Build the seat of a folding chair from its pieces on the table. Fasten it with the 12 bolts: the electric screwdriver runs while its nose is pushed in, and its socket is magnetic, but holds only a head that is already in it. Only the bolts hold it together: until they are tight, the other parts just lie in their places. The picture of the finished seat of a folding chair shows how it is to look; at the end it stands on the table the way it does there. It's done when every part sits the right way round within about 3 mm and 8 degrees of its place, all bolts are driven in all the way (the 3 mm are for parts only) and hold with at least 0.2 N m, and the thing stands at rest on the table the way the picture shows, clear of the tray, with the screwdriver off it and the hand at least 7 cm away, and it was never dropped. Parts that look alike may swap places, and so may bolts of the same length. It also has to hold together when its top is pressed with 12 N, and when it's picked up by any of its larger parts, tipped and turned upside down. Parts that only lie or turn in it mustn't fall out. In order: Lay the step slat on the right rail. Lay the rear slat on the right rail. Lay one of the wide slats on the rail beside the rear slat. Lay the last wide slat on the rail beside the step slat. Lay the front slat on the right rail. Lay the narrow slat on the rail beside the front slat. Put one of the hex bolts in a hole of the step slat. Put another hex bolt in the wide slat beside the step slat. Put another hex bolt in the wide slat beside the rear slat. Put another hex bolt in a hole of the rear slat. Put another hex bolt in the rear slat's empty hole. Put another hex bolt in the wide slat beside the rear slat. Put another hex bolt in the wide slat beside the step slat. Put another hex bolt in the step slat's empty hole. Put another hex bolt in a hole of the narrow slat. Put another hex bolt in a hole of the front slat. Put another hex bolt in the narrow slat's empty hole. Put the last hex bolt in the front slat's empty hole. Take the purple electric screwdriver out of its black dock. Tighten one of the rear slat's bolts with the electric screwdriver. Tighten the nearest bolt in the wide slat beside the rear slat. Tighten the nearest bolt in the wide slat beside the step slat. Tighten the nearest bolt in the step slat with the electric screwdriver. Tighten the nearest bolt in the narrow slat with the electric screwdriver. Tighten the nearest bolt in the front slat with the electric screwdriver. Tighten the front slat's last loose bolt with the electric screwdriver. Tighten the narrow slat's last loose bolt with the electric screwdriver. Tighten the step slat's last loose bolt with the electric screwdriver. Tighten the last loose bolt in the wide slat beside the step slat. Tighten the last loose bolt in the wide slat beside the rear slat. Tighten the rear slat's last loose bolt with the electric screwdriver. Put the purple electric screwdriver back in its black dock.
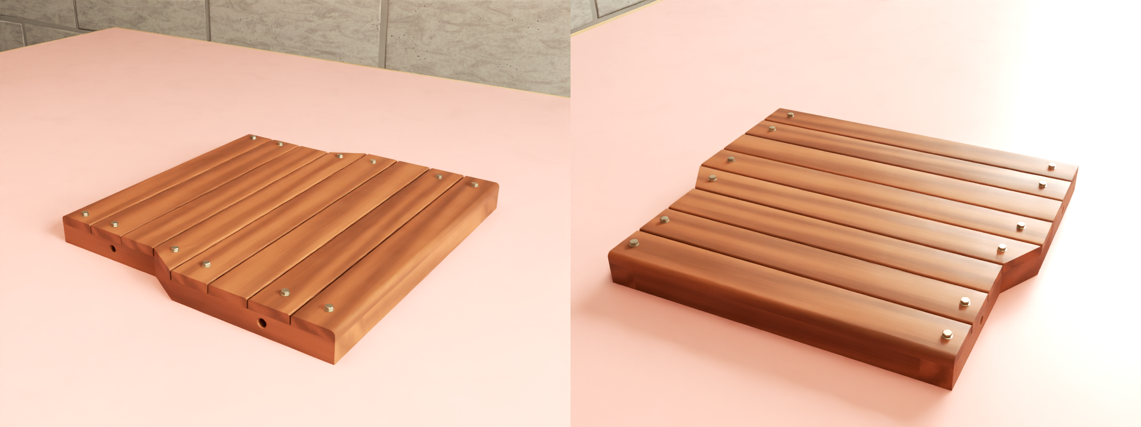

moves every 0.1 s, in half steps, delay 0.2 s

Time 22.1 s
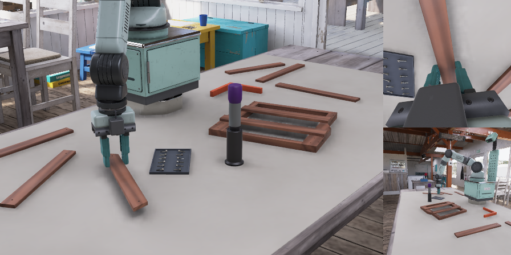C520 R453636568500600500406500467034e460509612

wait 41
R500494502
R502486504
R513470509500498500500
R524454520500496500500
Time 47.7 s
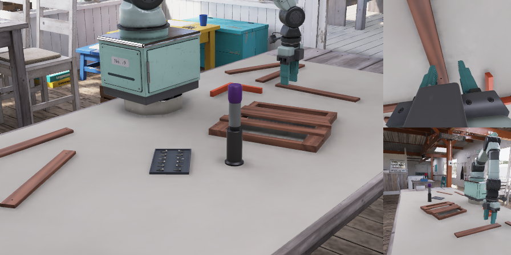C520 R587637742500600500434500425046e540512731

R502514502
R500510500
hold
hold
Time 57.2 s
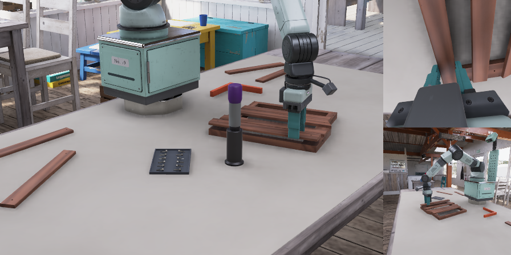C520 R568634607501600501547499589035e546522664

R500500500
hold
hold
hold
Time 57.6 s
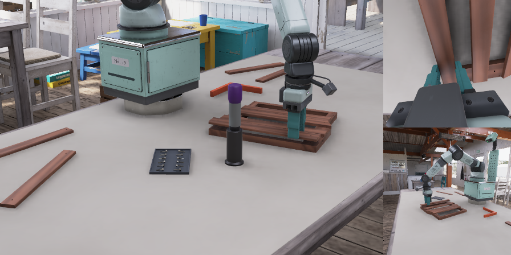C520 R568635607500600501547499588035e546522664

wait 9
R500502500
R500504498498500498500
R500506498496500498500
R498508500
R500508500
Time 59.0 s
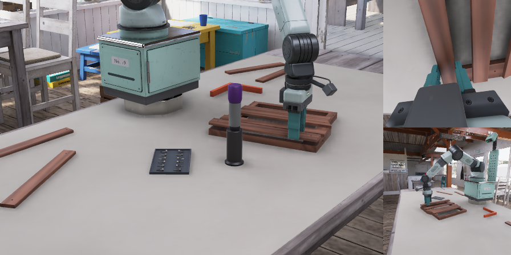C520 R568635607501600500547500588035e546522664

R500506500
R500504500
hold
hold
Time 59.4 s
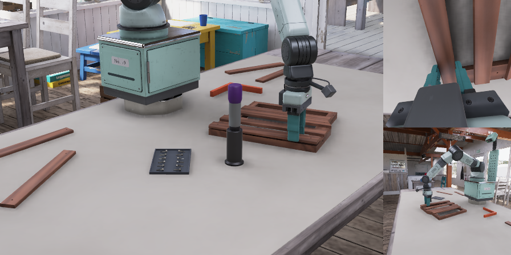C520 R568637607501600499547500588035e546523664

R500500500
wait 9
R500502500
hold
R500504500
R502504500500498498500
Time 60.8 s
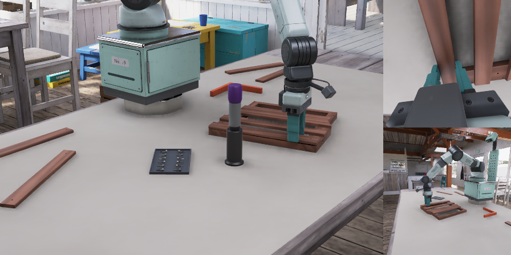C520 R568637607501600499547500588035e546523664

R502504500
R500504498
hold
hold
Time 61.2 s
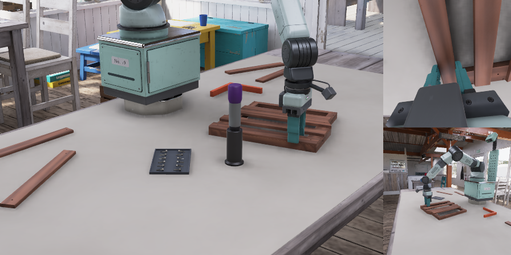C520 R568638607501600500547500588035e546524664

hold
hold
hold
R500504498498500500514
R500504498498500500512
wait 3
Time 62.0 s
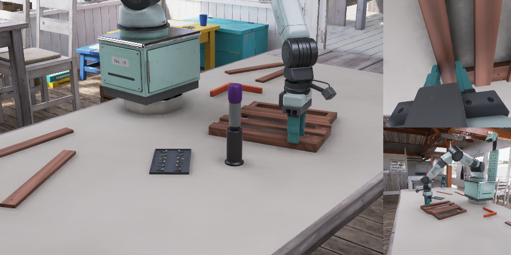C520 R568638607501600499547501588035e546524664

hold
R500494502
R500488500
R502480498
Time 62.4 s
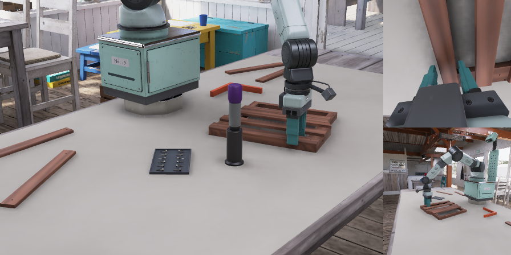C520 R568638607501600499547501588047e546524664

R506474498
R508474497
R508480495
R506486496
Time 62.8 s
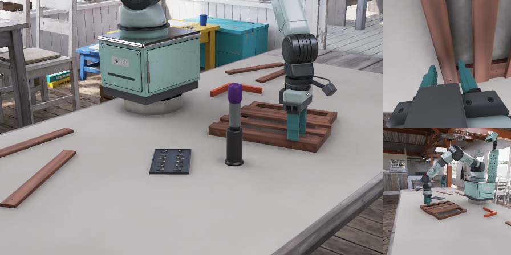C520 R568634607501600499547501588047e546522665

hold
hold
hold
hold
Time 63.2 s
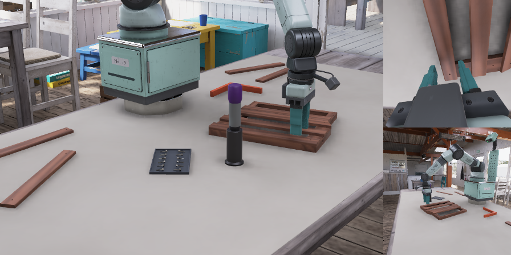C520 R570631606501600499547501588047e546521665

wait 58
R496498500500498500500
R492494501
R474490504500494500500
R450486508502490500500
R424486510502484500500
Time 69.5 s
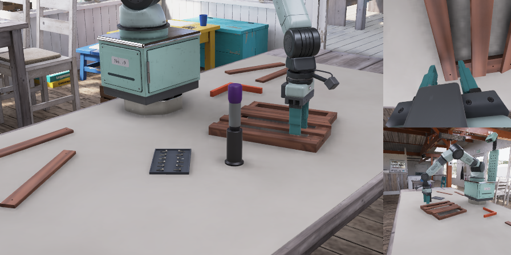C520 R569631606501600499547501588047e546520665

R409488511500480500500
R397490512500478500500
R393490514500478500500
R389490514500476500500
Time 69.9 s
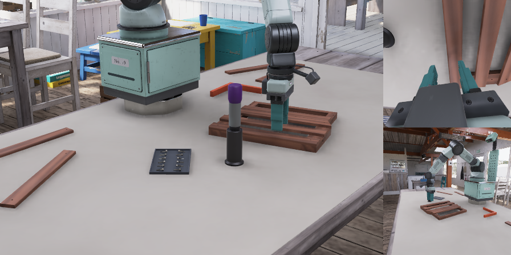C520 R554628608501600499536500593047e540510663

R391490518500476502500e445452464
R389490520502474502500
R397492522502470500500
R395494524500468500500
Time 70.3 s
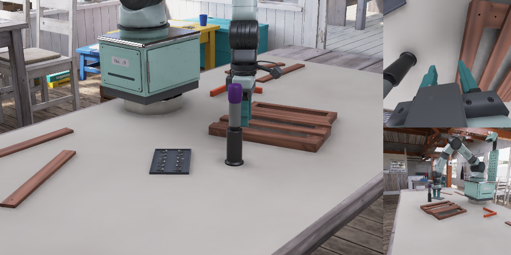C520 R534626610502600499522501598047e529498654

R398494528500468502500
R400496527502468502500
R404498525502466500500
R403500523500462500500
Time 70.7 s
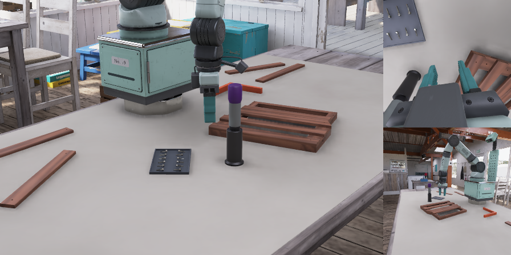C520 R508624616501600499498501600047e511489643

R409502519500462502500
R415504510500462502500
R420504504502462500500
R421504496502462500500
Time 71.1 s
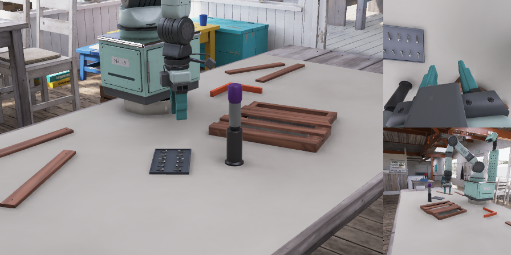C520 R488624620501600500471500596047e487485632

R423504490500462500500
R420504482500462500500
R420506476500462502500
R419508468500462502500
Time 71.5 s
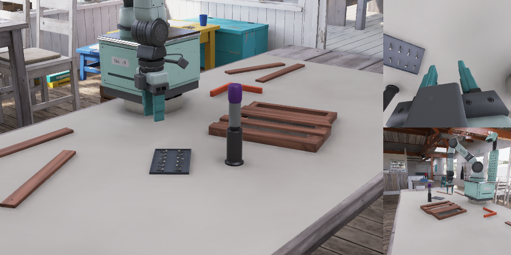C520 R472625619501600501446500584047e469485628

R417510460500462500500
R412512454500462500500
R410512452500464502500
R410510452500466502500
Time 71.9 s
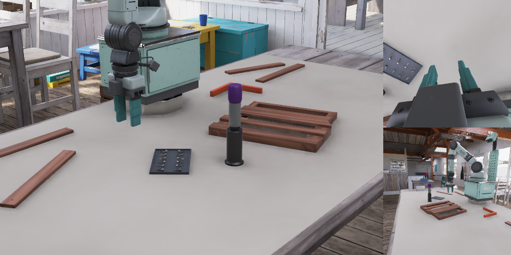C520 R457626614500600501427500568047e458488626

R408510451498470500500
R408514449498472500500
R408516449500472500500
R423518458500476502500
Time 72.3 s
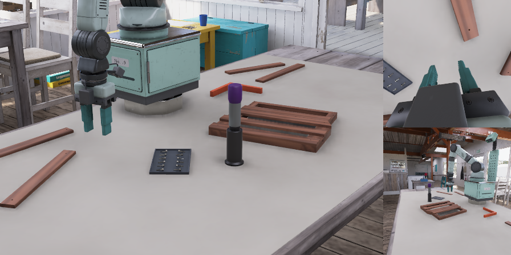C520 R435629602500600501410500544047e447492624

R437520464498480502500
R460520475498488500500
R479516487500494500500
R492510497
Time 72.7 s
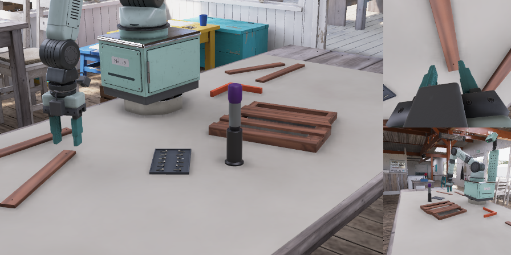C520 R420632594499600501404499529047e436500621

hold
hold
R500500500
hold
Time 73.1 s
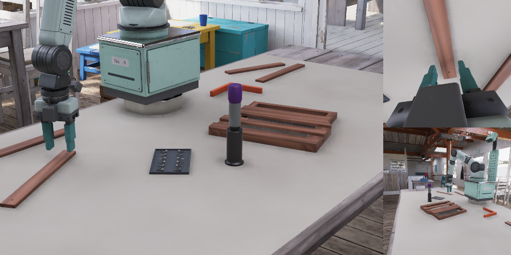C520 R415635591499600500403499524047e434503621

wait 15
R500504498
R498510494
R497518488498500498500
R497526484
R495526484
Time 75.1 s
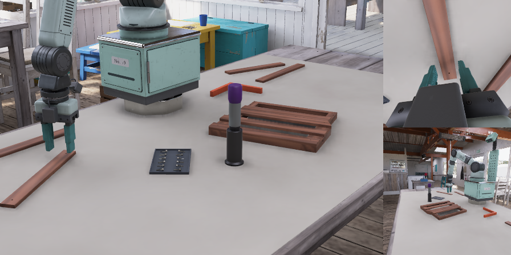C520 R415636590499600500403499524047e434504620

R497518490
hold
R500504500
hold
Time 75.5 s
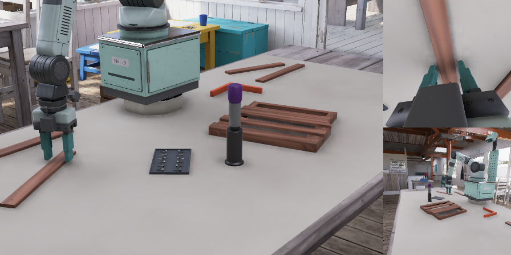C520 R414641588500600500403500524047e432508618

hold
hold
hold
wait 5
R500502500500500500460
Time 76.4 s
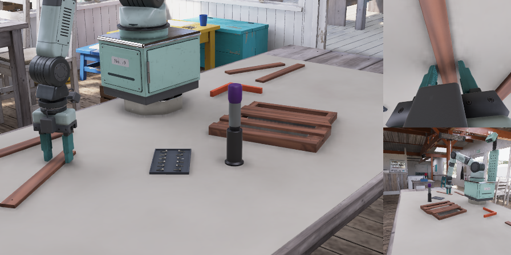C520 R414641588500600499403500524047e432509618

R500502500500500500460
R500500500500500500460
R500498500500500500490
R500500500500500500490
R500500500500500500490
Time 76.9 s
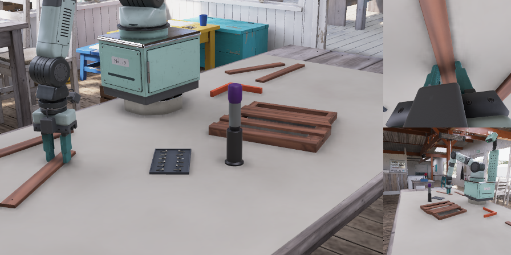C520 R414642588500600500403500524034e432509618

hold
R500494500
R500488498
R500480500
R500476502
R500478502
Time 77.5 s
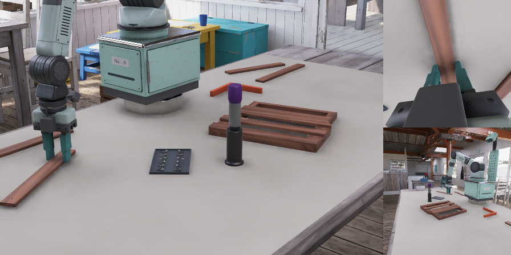C520 R414640587500600500403500524034e432508618

R500484500
R498490500
hold
hold
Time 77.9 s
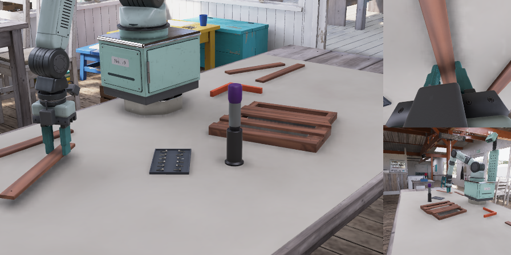C520 R414636588500600500403500524034e433505620

hold
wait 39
R502498500
R502492500
R506482500498498500500
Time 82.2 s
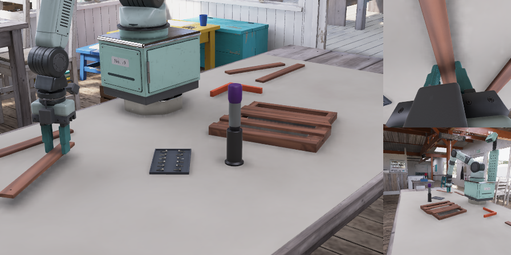C520 R414636588500600500403500524034e433504620

R516464503498496500500
R531446508500494500500
R545432511500490500500
R555424514500488500500
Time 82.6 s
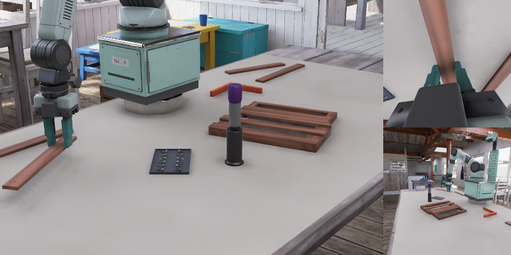C520 R416632588500600499403500523034e434500622

R563418517500486500500
R566416519502484500500
R566420519502484500500
R566422519500486500500
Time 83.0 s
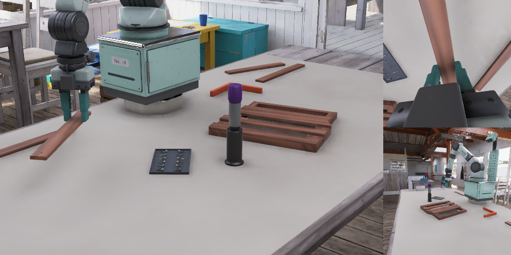C520 R429614592500600499401500513034e444486629

R566426521500484500500
R566428523500482500500
R570430527500480500500
R572436531500478498500
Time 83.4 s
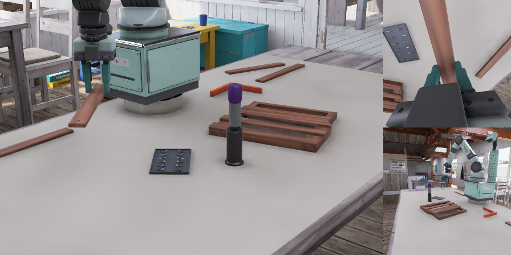C520 R443597596500600499400500501034e454474641

R577442533502478498500
R581448532502476500500
R585462534500474500500
R589474538500470500500
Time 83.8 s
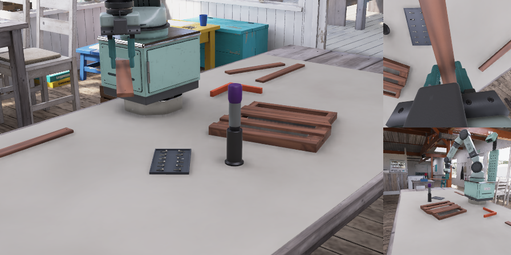C520 R459584603500600499401500485034e462465656

R589486542500468500500
R591494543500466500500
R590498546500466498500
R587500544500466498500
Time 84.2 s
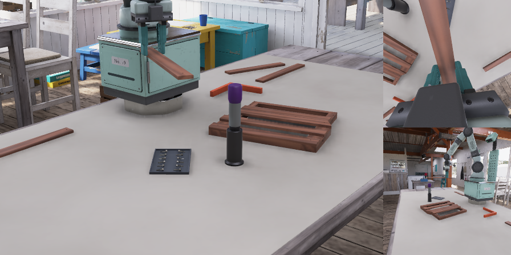C520 R478579612500600499407500463034e467461666

R587510542500466500500
R579526538500468500500
R575546537500470498500
R573562533500472498500
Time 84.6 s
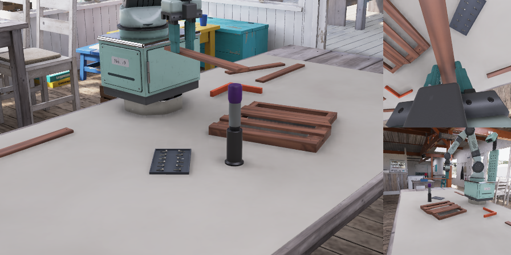C520 R496580621500600499419499441034e472460670

R568572529500474500500
R564576529500476500500
R558578524500478498500
R554584522500480498500
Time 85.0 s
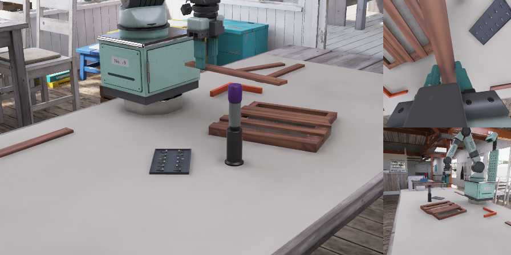C520 R511594628500600499432499426034e481464661

R548586521498482498500
R548588523498484498500
R545590519500484500500
R541588515500486500500
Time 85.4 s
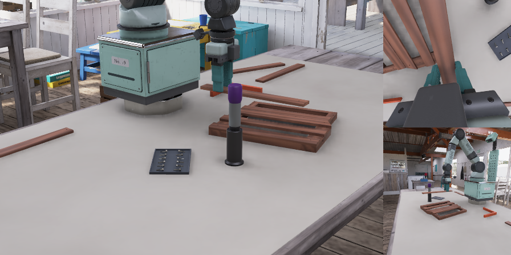C520 R522612633501600499444499417034e497475651

R533578514498488498500
R523560510498492498500
R513540507
R506522502500498500500
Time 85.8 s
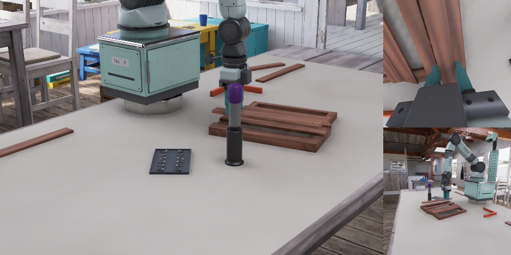C520 R529628636501600499451499413034e515489647

R502508500
hold
hold
hold
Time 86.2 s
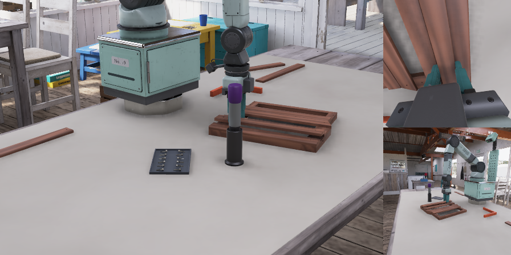C520 R531634637501600499453499412034e520495646

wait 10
R500500502
R500504504502500504500
R500506504504500504500
R500506502
R500506500
R500506500
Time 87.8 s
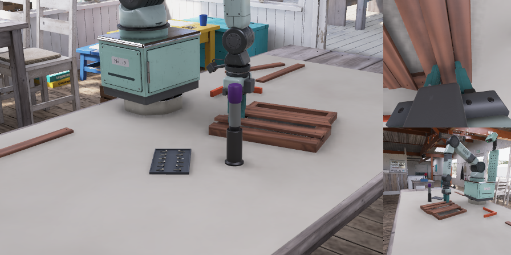C520 R531634637499600500453500412034e520495645

R500504500
R500502500
R500502500
hold
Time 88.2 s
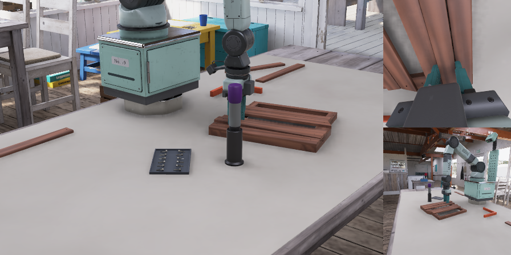C520 R531635637499600501453500412034e520496645

R500500500500500502500
hold
hold
hold
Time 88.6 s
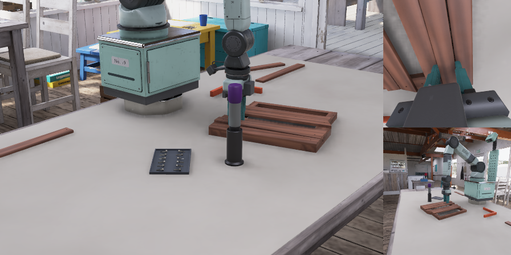C520 R531636637499600501453500412034e521497645

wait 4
R500500500500500500514
R500500500500500500512
hold
hold
R500498500
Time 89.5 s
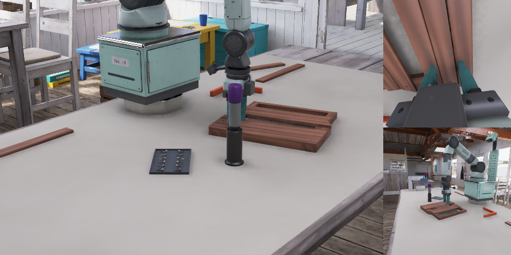C520 R531636637499600501453500412048e521497645

R500492500
R498484500
R494476502
R492474507
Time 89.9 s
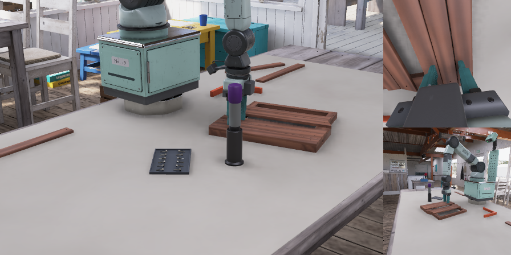C520 R531635637498600501453500412046e520496645

R492478507
R492486505
R496492500
hold
